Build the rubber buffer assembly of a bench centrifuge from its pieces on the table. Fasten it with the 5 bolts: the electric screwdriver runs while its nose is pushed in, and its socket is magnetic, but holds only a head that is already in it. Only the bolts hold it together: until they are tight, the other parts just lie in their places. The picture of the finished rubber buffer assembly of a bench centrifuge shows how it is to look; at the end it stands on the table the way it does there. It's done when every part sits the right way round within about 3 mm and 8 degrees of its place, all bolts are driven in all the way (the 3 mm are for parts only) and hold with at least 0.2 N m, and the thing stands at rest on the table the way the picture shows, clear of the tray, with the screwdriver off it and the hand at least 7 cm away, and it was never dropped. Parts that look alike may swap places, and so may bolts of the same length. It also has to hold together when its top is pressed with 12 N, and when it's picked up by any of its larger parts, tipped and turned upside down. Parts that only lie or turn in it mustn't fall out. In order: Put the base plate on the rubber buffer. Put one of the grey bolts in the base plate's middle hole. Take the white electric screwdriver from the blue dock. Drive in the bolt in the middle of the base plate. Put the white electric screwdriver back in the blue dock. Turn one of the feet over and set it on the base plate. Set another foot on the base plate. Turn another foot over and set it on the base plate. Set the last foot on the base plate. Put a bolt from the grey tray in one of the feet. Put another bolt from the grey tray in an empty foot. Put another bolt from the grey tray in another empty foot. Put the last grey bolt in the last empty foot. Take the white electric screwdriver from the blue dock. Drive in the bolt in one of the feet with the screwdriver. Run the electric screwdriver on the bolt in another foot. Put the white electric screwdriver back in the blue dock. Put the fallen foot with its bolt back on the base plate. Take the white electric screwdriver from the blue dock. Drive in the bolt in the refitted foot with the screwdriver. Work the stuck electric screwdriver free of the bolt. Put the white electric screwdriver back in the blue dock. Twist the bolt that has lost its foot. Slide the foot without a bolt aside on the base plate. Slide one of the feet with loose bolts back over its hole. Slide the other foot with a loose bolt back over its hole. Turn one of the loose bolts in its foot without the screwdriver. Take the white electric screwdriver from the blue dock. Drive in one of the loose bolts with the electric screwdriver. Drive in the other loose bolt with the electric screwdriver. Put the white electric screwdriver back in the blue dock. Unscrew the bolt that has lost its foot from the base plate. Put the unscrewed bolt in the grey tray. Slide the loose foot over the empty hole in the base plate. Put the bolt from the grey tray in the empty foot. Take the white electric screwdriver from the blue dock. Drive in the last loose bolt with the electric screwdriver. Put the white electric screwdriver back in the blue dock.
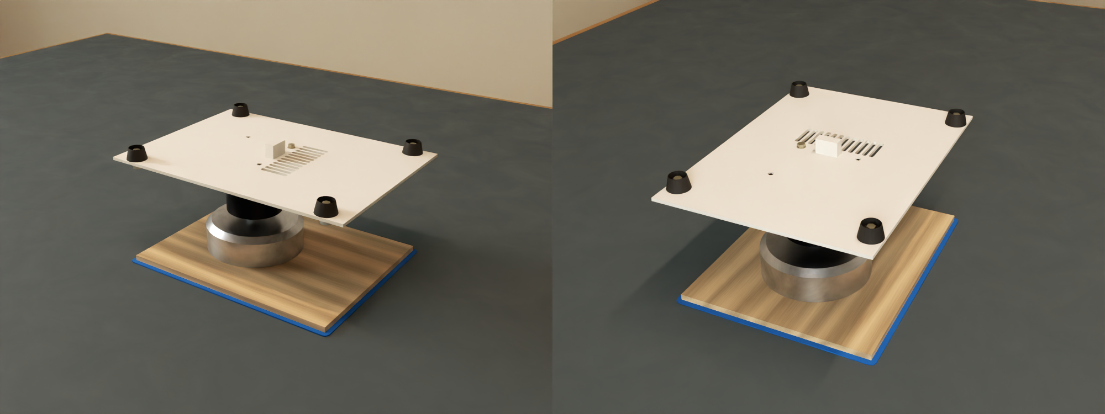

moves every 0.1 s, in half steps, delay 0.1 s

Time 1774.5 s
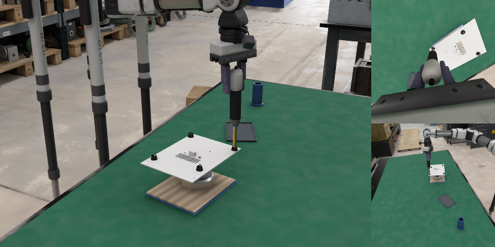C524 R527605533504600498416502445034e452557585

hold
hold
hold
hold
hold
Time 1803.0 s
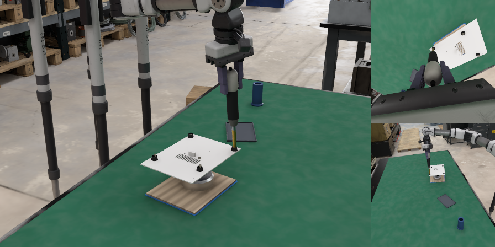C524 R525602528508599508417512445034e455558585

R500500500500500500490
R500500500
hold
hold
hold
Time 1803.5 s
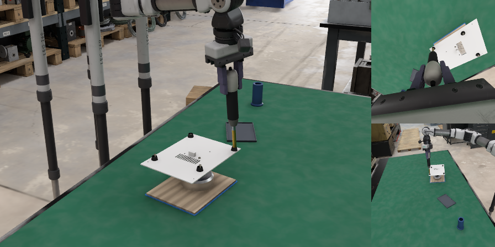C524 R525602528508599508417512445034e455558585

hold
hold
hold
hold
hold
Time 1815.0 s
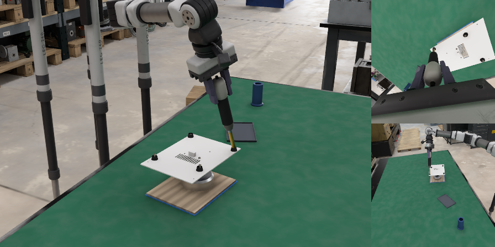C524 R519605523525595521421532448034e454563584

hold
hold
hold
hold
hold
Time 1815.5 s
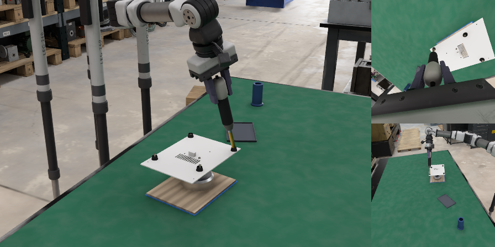C524 R519605523525595521421532448034e454563584

hold
hold
hold
R494514498505500494500
R492516497
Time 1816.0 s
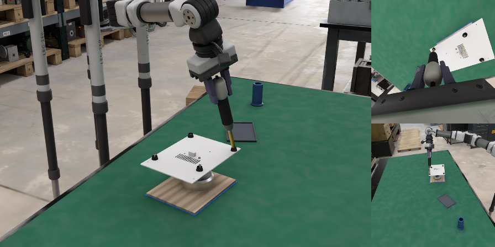C524 R519606523525595521421532448034e454564584

R492518497506502492500
R492520497
R494522495508502493500
R495522494508500493500
R494522495506500495466
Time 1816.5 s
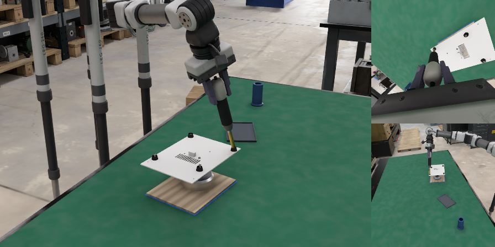C524 R518606523527594522422535448035e454564584

R494520495
hold
hold
hold
hold
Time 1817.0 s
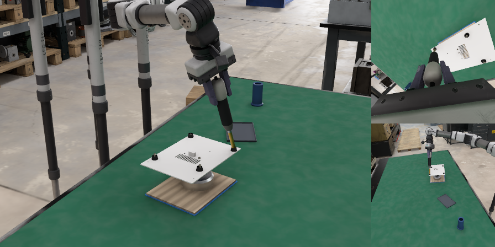C524 R519606522528593523422536448034e454565584

hold
hold
hold
hold
hold
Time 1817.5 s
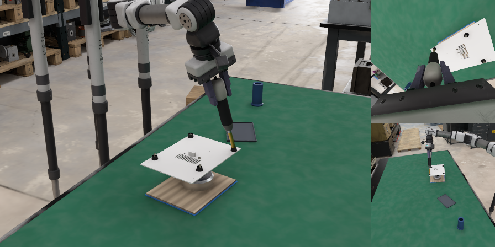C524 R519606522527594522422534448034e454564584

hold
hold
R492520497
R491518496
R492520494
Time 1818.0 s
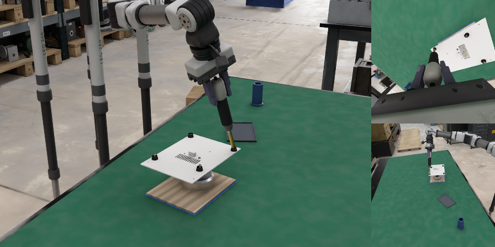C524 R518606523527593523422535448034e454565584

R492522494506502495500
R490524493508502493500
R490526493508502493500
R488528493506502492500
R488530493
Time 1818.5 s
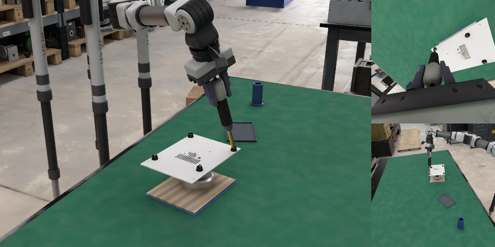C524 R519606522528593523422536448035e454565584

R488530493509502492500
hold
R488530496
R488528496
hold
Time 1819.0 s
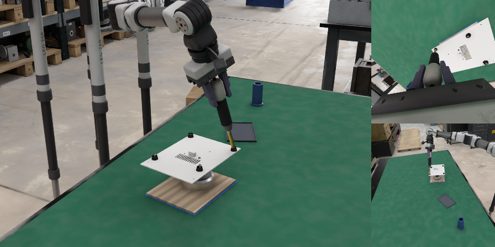C524 R519607522530592524423538449035e454566584

hold
hold
hold
hold
hold
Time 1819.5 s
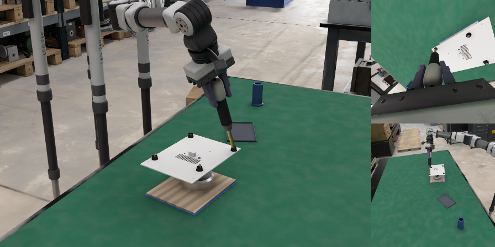C524 R519607522530592524423538449035e454566584

R486526492
R484526491506502495500
R484530491
R485528494508502493500
R486528495508502493500
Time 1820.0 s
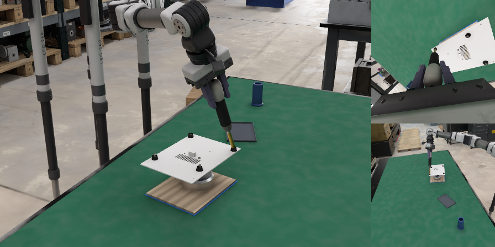C524 R518607522531592525424540449035e455566584

R486530492
R488530493508502493500
R488530493
hold
hold
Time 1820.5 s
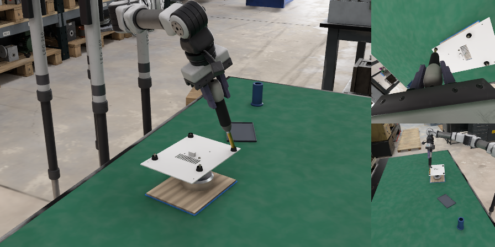C524 R518607521532591525424541450035e454566584

hold
hold
hold
hold
hold
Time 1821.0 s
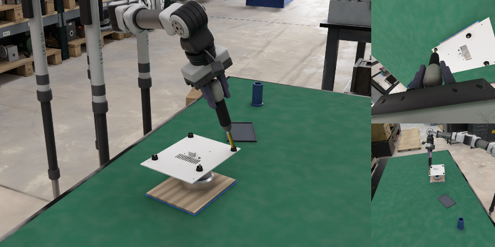C524 R518607522533591525424541450035e454567584

hold
hold
hold
hold
hold
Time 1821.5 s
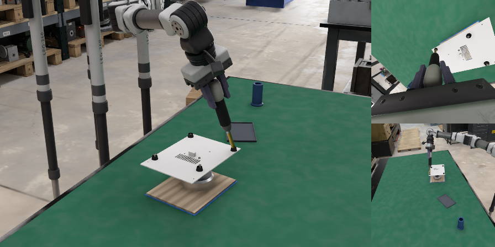C524 R518607522533591526424542450035e455567584

hold
hold
hold
hold
hold
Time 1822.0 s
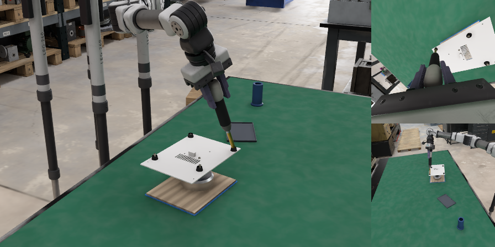C524 R518607522533591526424542450036e455567584

hold
hold
hold
hold
hold
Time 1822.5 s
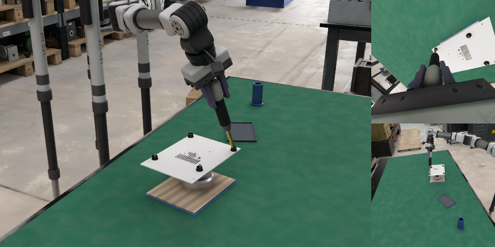C524 R518607522533591526424542450035e455567584

hold
hold
hold
hold
hold
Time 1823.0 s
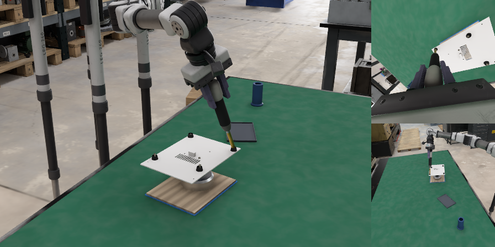C524 R518607522533591526424541450035e455566584

hold
hold
hold
hold
hold
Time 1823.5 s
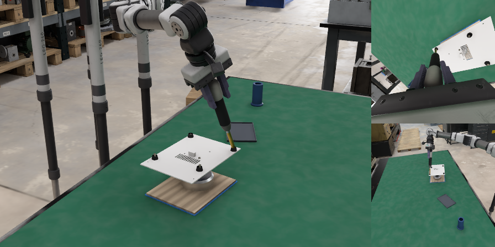C524 R518607522533590527424542450036e456567584

hold
hold
hold
hold
hold
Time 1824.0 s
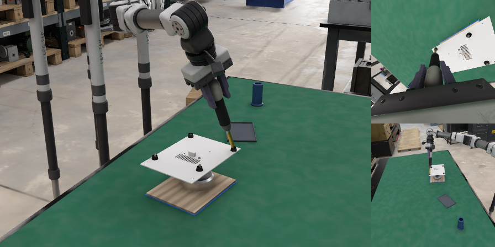C524 R518607522532591526424541451035e455566584

hold
hold
hold
hold
hold
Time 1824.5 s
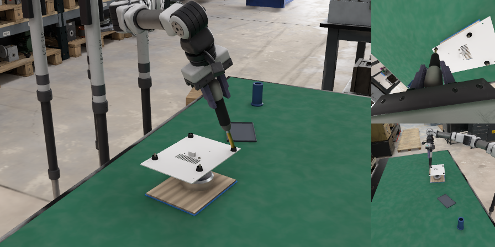C524 R518607522533591527424542450036e455567584

R485532494
R485530494
hold
hold
hold
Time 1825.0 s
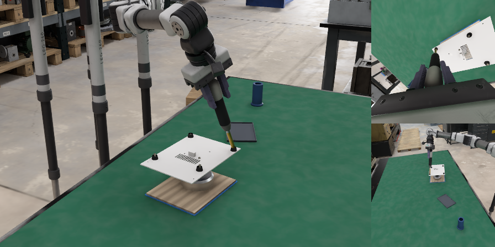C524 R518607522533591527424542451036e455566584

hold
hold
R485532494
R486534495505500494500
R486538495
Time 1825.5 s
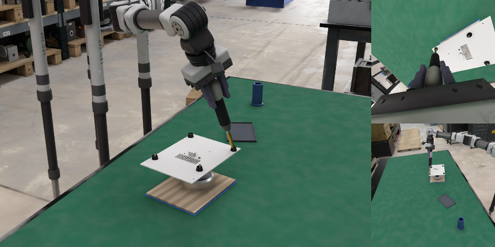C524 R518607522533591527424542451036e455567584

R486542495
R486546495504502495500
R489548494506502495500
R489550494
hold
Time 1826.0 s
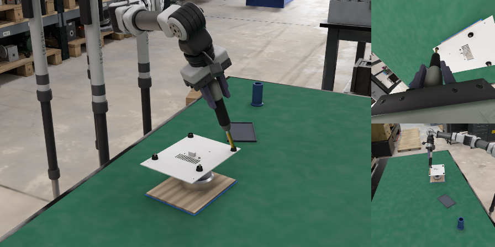C524 R518608522534590528425544450036e455567584

hold
R488548493
R488546493
R488544493
R488544493
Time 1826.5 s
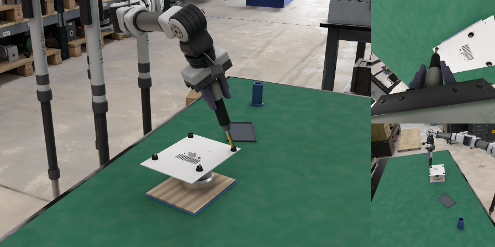C524 R518608522534590528425543451035e455567584

hold
hold
hold
hold
hold
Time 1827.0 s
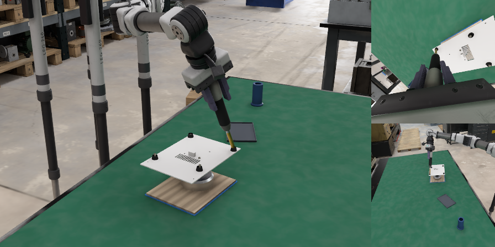C524 R518609522533590528425543450036e455568584

R485536494
R485536494
R485536494
R485536494
R485534494
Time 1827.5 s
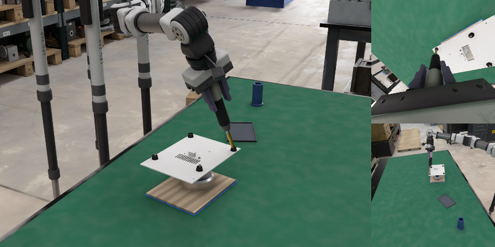C524 R519610522533590527424543451036e456568584

hold
hold
hold
R482532494
R485532494506502492500
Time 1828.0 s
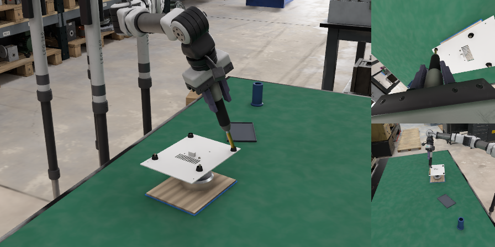C524 R518610522533590528425543450036e455568584

R486534492506502492500
R484534491
R483536492507502490500
R482536491507502490500
R482538491
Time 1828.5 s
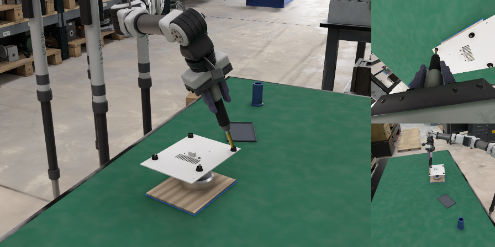C524 R518610522534590528425544451036e456569584

hold
R482536494
hold
R482538494
R482536494
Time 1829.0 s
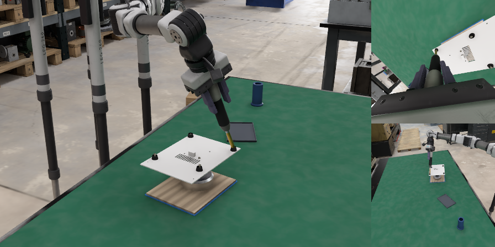C524 R518611522535590528425544451039e455569584

hold
hold
R482534491
R483536492
hold
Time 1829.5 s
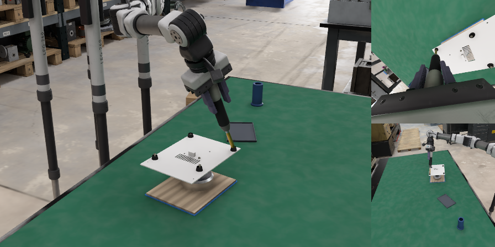C524 R518611522535589528425545451036e455569584

R482534491
R486532495
hold
hold
hold
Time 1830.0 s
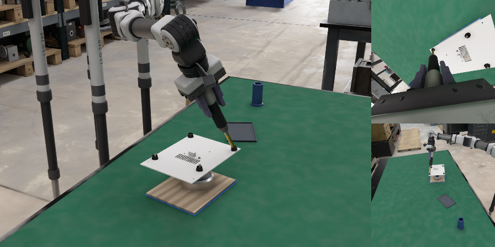C524 R514613520538587531426549453034e454571584

hold
hold
hold
R501520498496500505500
R501520496496500505500
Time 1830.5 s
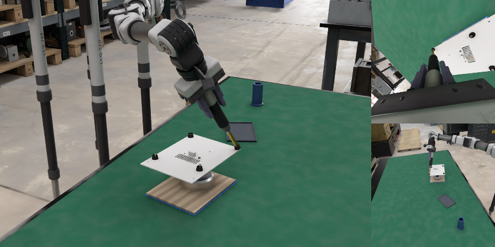C524 R516613521541585533428552453034e455571584

R501522496498500503500
R501522496
R501522496498502506500
R501522496498502506500
hold
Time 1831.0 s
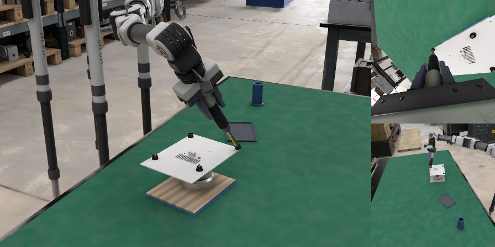C524 R515614521543583535430555455034e456572584

hold
R502518497
hold
hold
hold
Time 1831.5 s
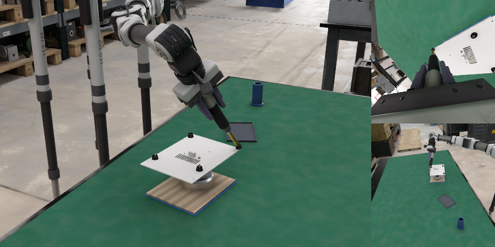C524 R516614521543583535430556455034e456572584

hold
hold
hold
hold
hold
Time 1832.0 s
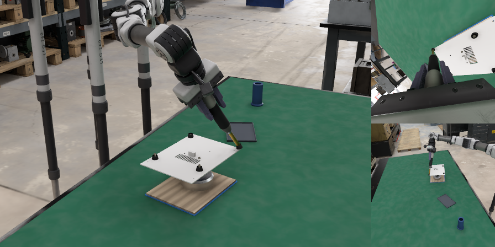C524 R516614521544583535430556455034e456573584

hold
hold
hold
hold
hold
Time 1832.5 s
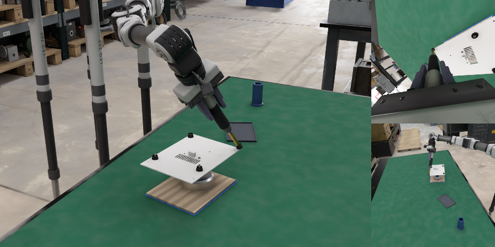C524 R516614521544583536430556455034e457573584

hold
hold
hold
hold
hold
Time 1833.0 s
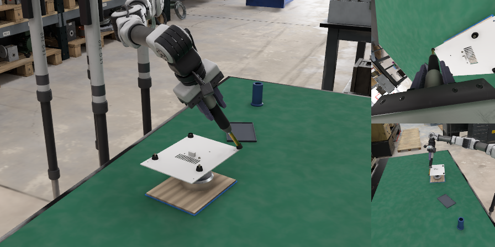C524 R516614521544583536430556455034e457573584

hold
hold
hold
hold
hold
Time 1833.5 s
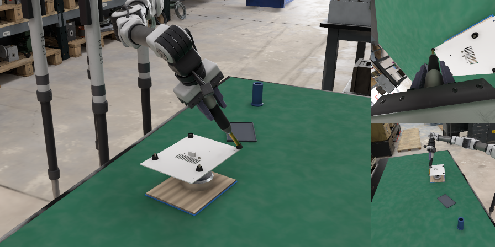C524 R516614521544583536430556455034e456573584

hold
hold
hold
hold
hold
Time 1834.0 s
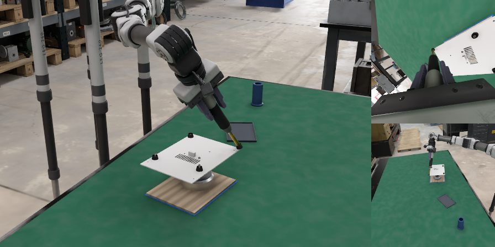C524 R516614521544583536430556455034e456573584

hold
hold
hold
hold
hold
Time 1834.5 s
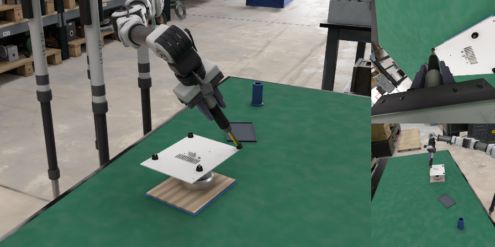C524 R516614521544582536430556455034e457573584

hold
hold
hold
hold
hold
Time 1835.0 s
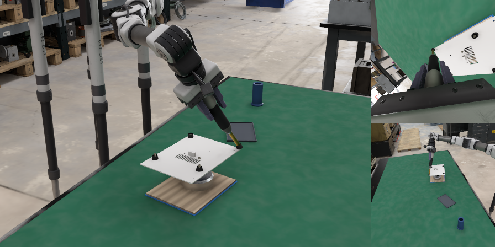C524 R516614521544583536430556455034e456573584

hold
hold
hold
hold
hold
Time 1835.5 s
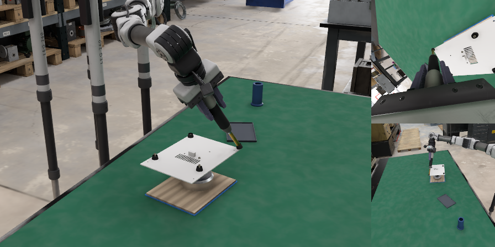C524 R516614521544583536430556455034e457573584

hold
hold
hold
hold
hold
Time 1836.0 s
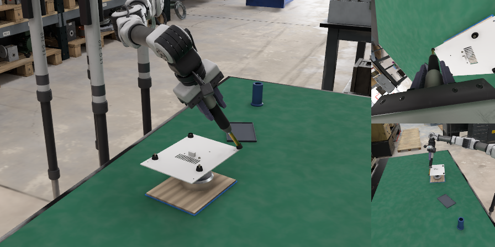C524 R516614521544583536430556455034e457573584

hold
hold
hold
hold
hold
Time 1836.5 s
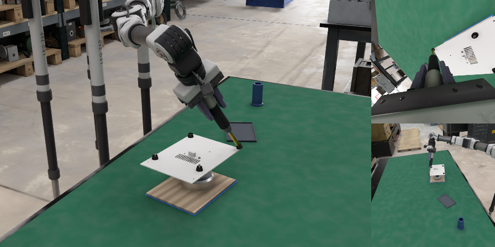C524 R516614521544583536430556455034e456573584

hold
hold
hold
hold
hold
